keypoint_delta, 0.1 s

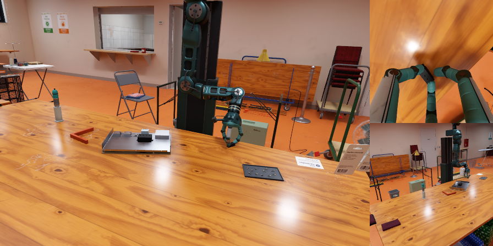R 251 476 1076, 0 100 0, 38 0 92, 28, tips 0 -27 152, 13 8 148, -22 13 151. Base. Camera 494, 2 34 94, 100 -5 0

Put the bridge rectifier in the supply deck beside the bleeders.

R501492500507500514495500487t500507497i500500500m510495496 B500500500
